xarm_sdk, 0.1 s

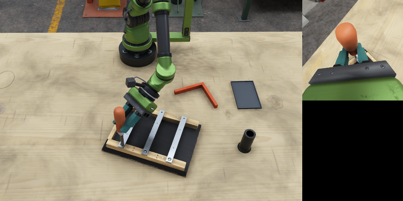R 514 -38 161, 51 -64 -57, -79 -62 -1, 29. Camera 1101 52 983, -64 1 -77, 1 100 0
arm.set_servo_cartesian([513.8, -37.9, 161.3, -178.7, -54.9, -53.0])
arm.set_gripper_position(264)

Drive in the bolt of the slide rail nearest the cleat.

arm.set_servo_cartesian([510.9, -38.9, 154.5, -179.7, -54.0, -52.4])
arm.set_gripper_position(0)
